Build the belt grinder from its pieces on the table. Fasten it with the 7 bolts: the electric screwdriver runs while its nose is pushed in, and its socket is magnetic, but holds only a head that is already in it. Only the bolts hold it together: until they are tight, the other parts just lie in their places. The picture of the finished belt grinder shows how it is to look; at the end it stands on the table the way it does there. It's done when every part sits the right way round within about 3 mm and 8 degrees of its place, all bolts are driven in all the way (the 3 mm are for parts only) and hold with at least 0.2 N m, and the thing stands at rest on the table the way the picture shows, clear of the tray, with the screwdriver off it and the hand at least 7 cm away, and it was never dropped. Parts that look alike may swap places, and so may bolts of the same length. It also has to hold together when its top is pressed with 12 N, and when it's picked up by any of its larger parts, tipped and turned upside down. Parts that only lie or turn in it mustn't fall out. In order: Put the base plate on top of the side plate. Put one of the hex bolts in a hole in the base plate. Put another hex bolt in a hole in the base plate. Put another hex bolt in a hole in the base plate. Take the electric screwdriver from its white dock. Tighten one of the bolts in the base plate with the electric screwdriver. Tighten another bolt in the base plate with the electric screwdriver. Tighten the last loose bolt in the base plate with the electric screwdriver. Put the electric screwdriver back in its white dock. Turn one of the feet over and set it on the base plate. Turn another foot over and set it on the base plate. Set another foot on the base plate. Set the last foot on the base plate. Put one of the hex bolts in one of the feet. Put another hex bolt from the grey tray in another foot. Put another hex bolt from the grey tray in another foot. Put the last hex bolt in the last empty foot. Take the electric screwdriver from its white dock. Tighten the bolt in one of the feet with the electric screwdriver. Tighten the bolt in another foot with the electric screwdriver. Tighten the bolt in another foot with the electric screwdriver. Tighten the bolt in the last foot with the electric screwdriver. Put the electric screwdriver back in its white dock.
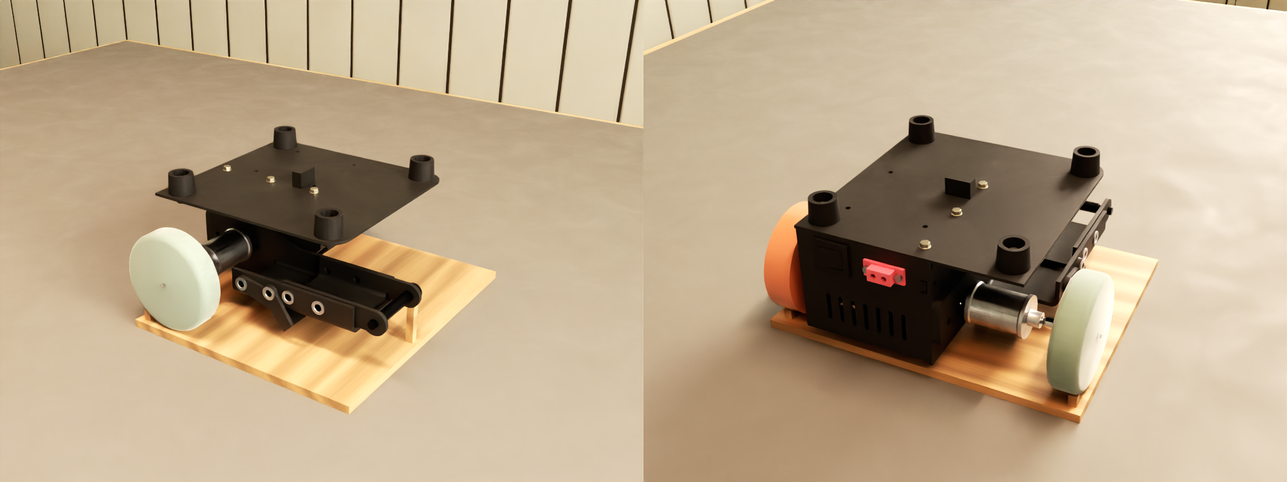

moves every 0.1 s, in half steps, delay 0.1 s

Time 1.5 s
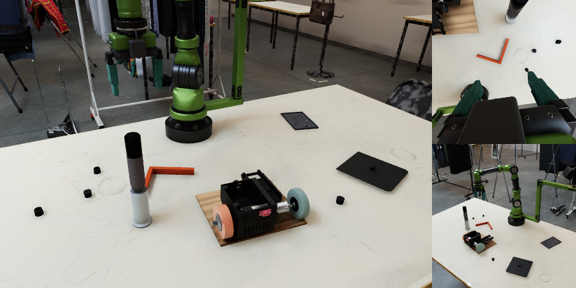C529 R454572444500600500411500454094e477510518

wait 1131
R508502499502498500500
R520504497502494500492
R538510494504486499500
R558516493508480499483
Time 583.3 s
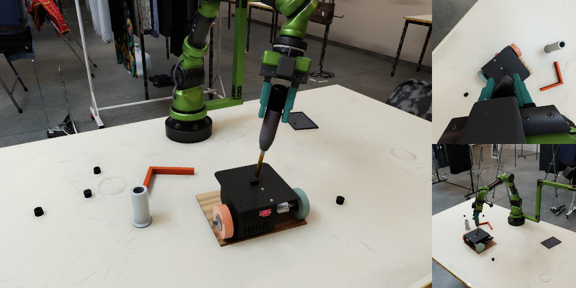C529 R531576411481593469402486517038e501518495

R498508500
R498506500
R498508500
R500508500
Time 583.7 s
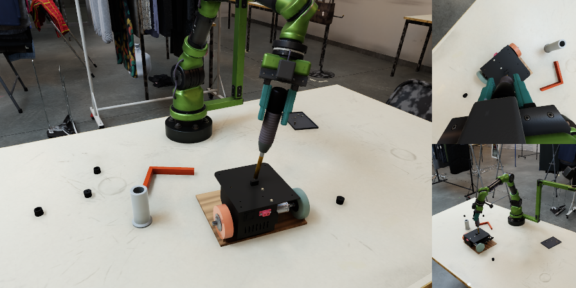C529 R530577412481593469403486518038e501518495

R500508500
R498506502500500498500
R490500503497500494500
R484496504497500490500
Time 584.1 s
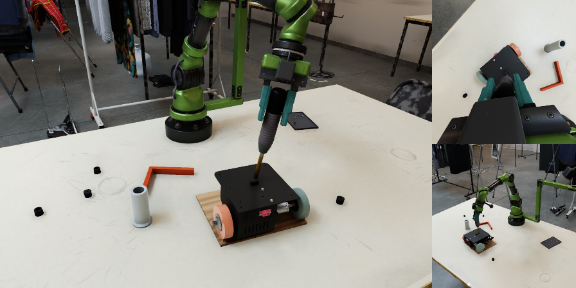C529 R530577412481593469403486518038e500518496

R481496505496500488500
R481498507496500488500
R481500507496500488500
R484500504497500490500
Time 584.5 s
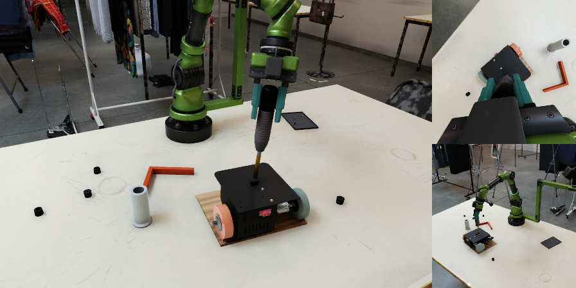C529 R527576413490594466402495518038e495515500

R490500503
hold
hold
hold
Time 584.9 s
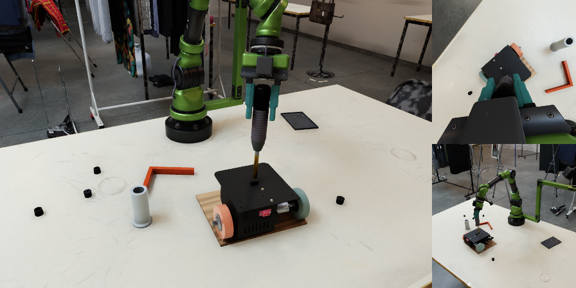C529 R525577414494593465402501518038e492513503

hold
hold
R500500500500500500500
hold
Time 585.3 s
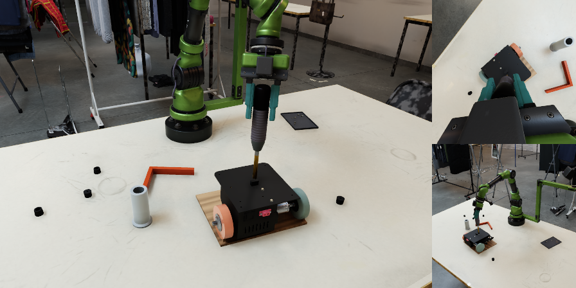C529 R524577414494593465402500518038e492513503

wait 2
R500502500
R500506500
R500510500
R498512500
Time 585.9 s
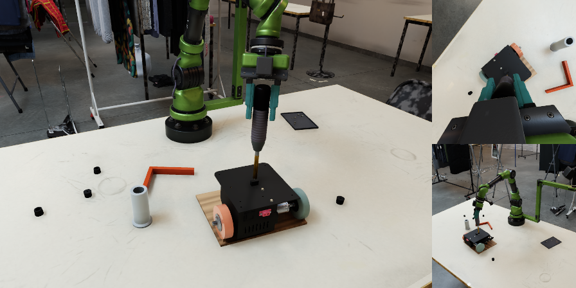C529 R525577414494593465402501518038e492513503

hold
R500510500
R500512500
hold
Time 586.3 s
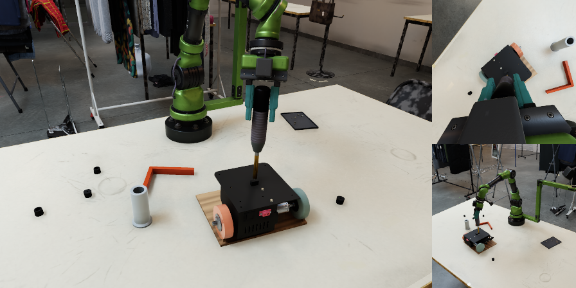C529 R524577414495593465402501518038e492513503

hold
R500512500
hold
hold
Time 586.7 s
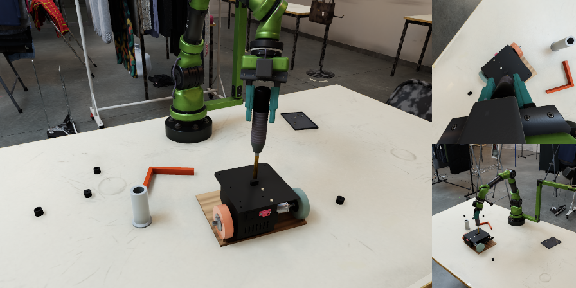C529 R525578414494593465402501518038e492513503

hold
R500512500
hold
hold
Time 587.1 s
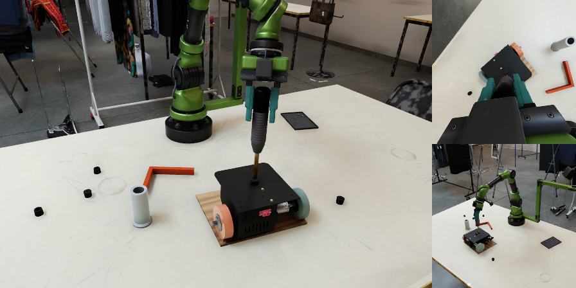C529 R525578414495593465402501518038e492513502

R498512500
hold
R498512500
hold
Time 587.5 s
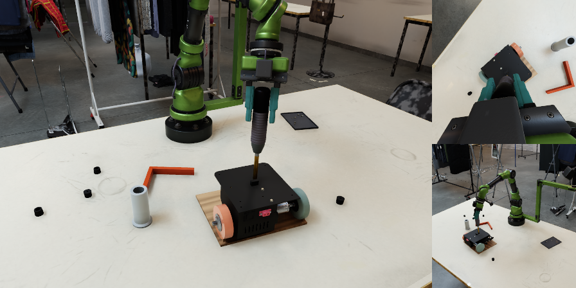C529 R525578414495593464402501518038e492513503

R500514500
hold
hold
R498512500
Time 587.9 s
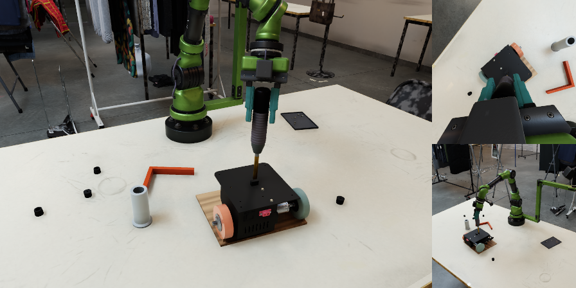C529 R525578414494593464402501518038e492514502

hold
R498512500
hold
R498514500
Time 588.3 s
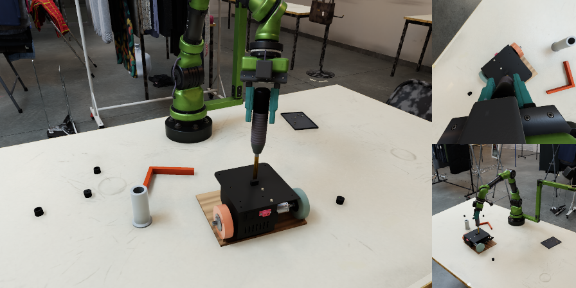C529 R525578413495593464402501518038e492513502

hold
R498512500
hold
hold
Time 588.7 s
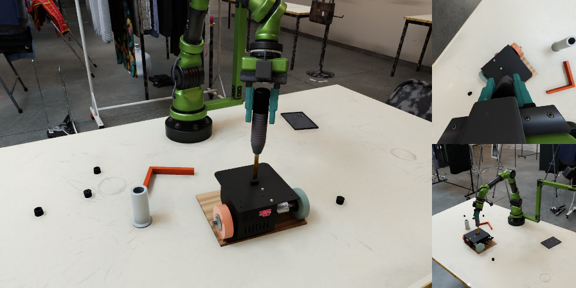C529 R524578413495593464402501518038e492513502

R500512500
hold
R498512500
hold
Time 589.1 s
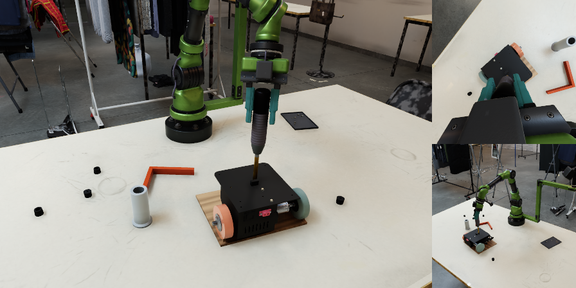C529 R525579413494593465402501518038e493514502

hold
hold
R500512502
hold
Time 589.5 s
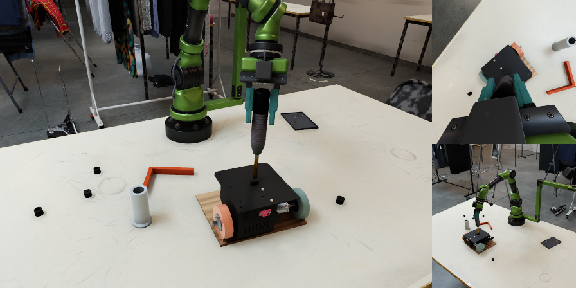C529 R524579413495593464402502518038e492514502

R498512500502500502500
hold
hold
hold
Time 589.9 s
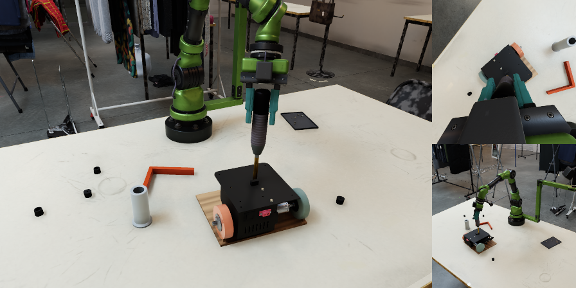C529 R525579413495593465402501518038e492514502

hold
hold
hold
hold
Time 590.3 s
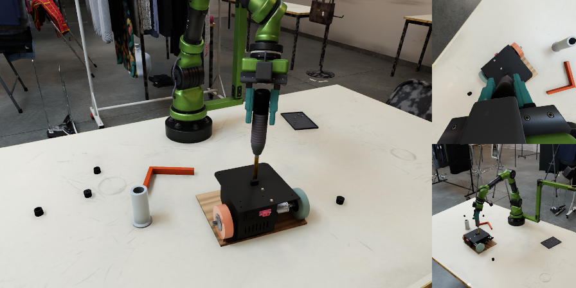C529 R525579413495593465402501517038e492514502

hold
hold
hold
R498512502
hold
hold
R498514502
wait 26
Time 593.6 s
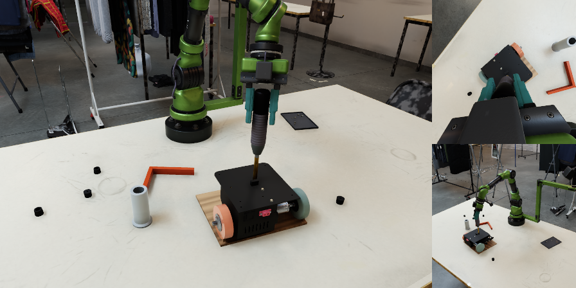C529 R525579413495593464402501518038e492514502

hold
hold
hold
hold
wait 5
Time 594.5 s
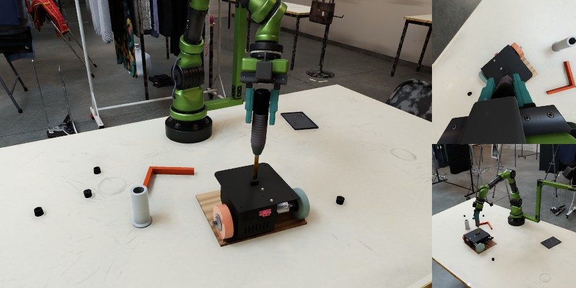C529 R525579413495593464402501518038e492514502

hold
hold
hold
hold
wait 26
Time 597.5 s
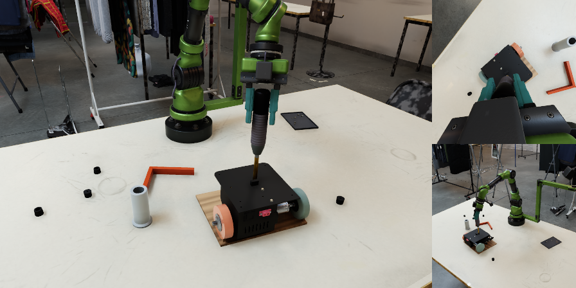C529 R525579413495593464402501518038e492514502

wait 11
R498512502
R498508502
R498502502
R498494502
R494484501
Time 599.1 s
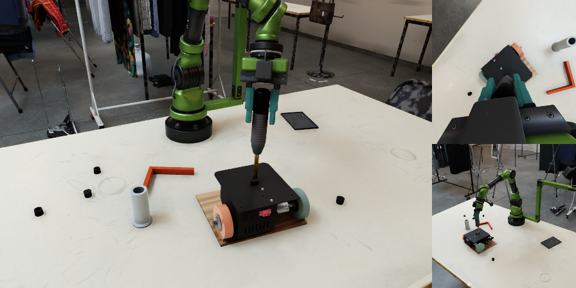C529 R525578413495593464402501518038e492513502

R488474500
R473460496
R462458491
R444462488
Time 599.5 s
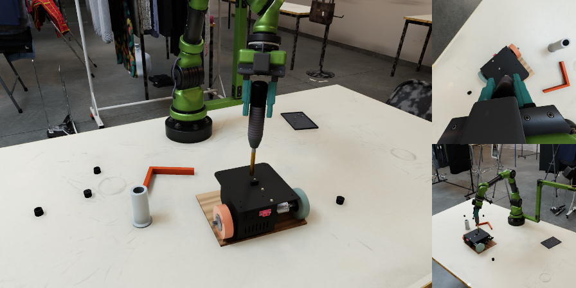C529 R522574413494594466402500518038e491513503

R426470489500500498500
R415478488
R411486487
R405494486
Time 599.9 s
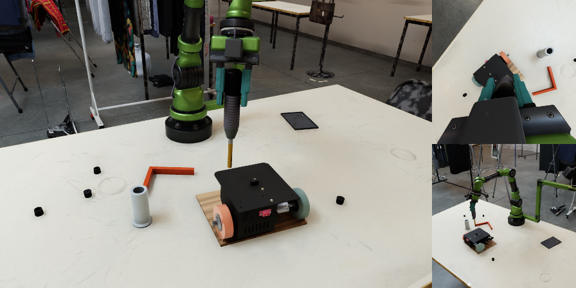C529 R509568411495594466402501518038e487512505

R403500488
R405504490
R408506491502500502500
R410506493
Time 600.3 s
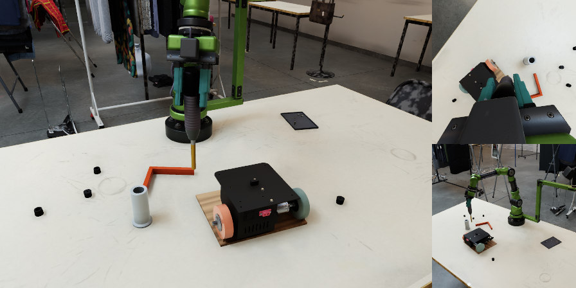C529 R486567408495594466402501518038e483512505

R412506495
R421506498498502500500
R431506500
R448506502498500502500
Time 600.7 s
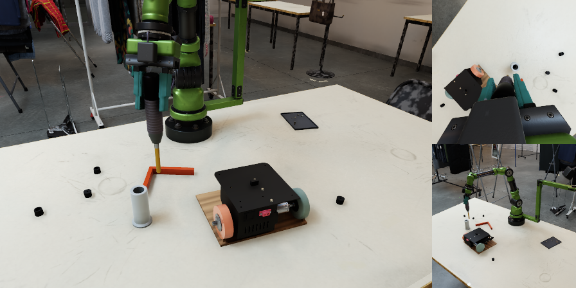C529 R467569407494594466402501518038e480512503

R466502501
R482500501
R492498501
hold
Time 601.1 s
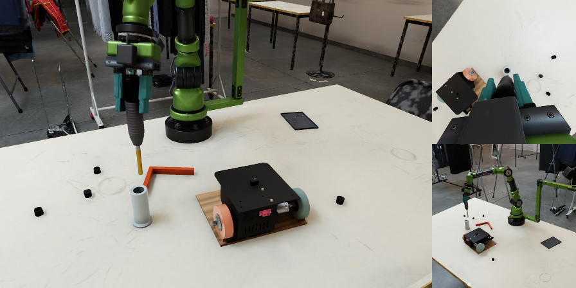C529 R458570407494594465402500518038e479512503

hold
hold
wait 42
R500500498500500498500
R497504494
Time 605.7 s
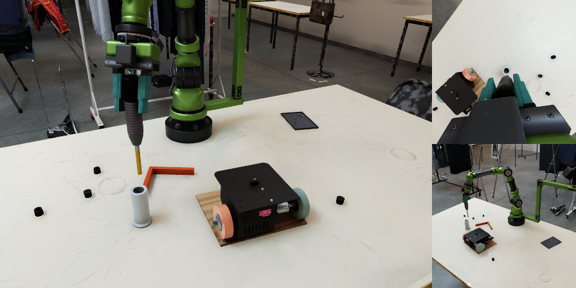C529 R458570407494594465402500518038e479512503

R496510486
R495518481
R495526481498498498500
R496532486
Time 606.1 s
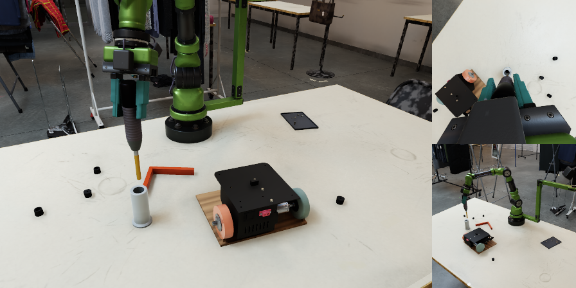C529 R457573404494594465402501518038e479513500

R497542492
R500552498
R502560500
R502564502
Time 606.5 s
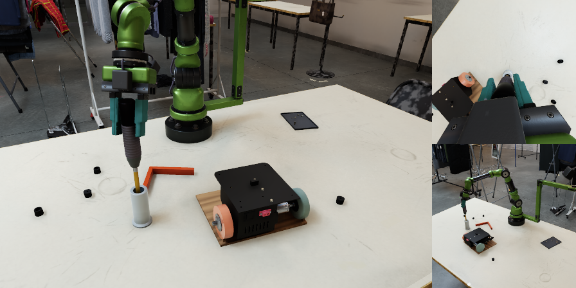C529 R457583402496593464401502517038e479514497

R500556502
R500544500
R500534500
R500522502
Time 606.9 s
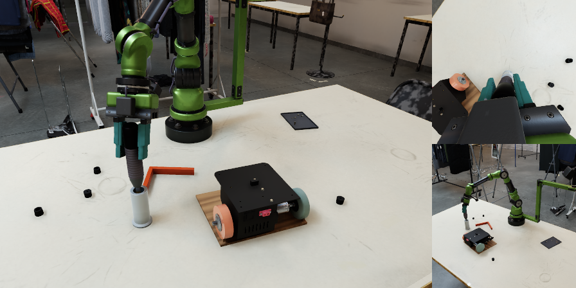C529 R457595402496593464401502517038e479515493

R500512502
R498508502
R498504502
hold
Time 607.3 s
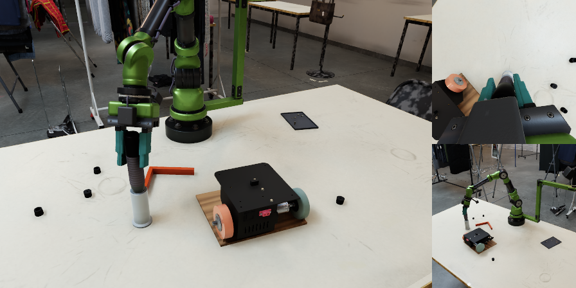C529 R457599402496593464401502517038e479516492

hold
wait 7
R500500500500500502522
hold
hold
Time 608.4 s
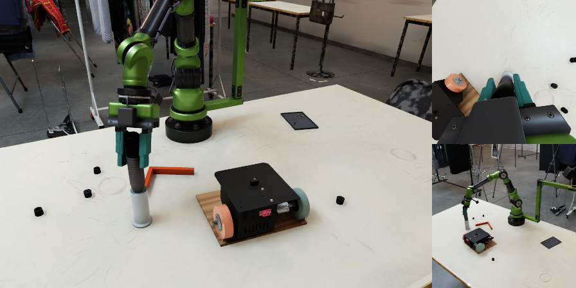C529 R457600402496593464402502517038e479516492

R498500500
hold
hold
hold
hold
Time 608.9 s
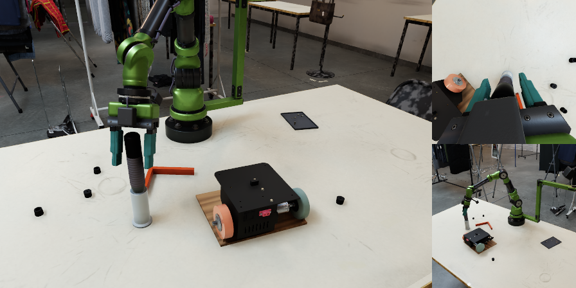C529 R457600402495593464401501517060e479516492

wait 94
R500498500
R500492502
R501480506
R502464512
R503450518
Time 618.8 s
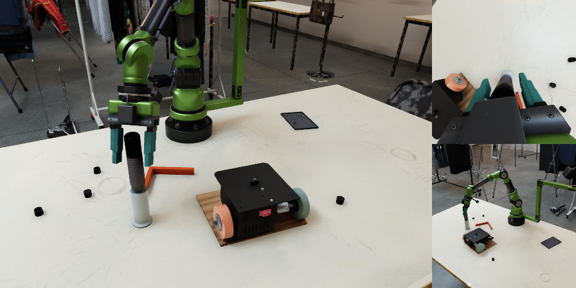C529 R457598403495593464401501517060e479515493

R504442526
R503440532503496504497
R501454536507490509507
R501476536510482515490
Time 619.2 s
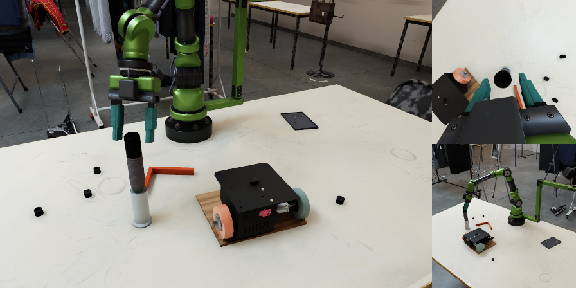C529 R458587408495593464401501517060e479512502

R499502535515474522494
R493520535521468529490
R487534532523464533500
R482540529523464533485
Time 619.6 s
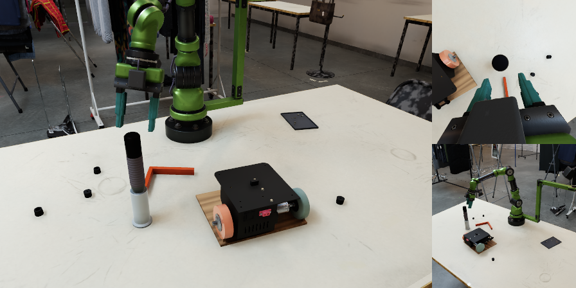C529 R457584416485595473401484497057e479511506

R475542524523464533500
R471544521523466533492
R466544519525466533500
R464546517527466530497
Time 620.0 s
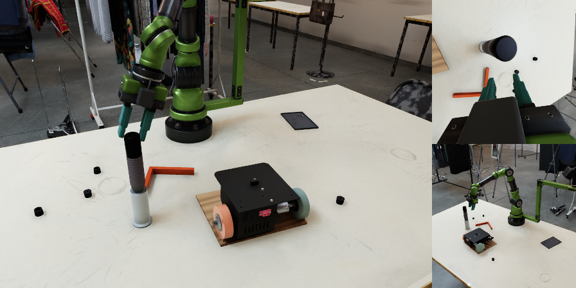C529 R452594422467593483413463466037e481512503

R464546513527464530500
R461546512526464528500
R461548512528464526500
R463548512530462524500
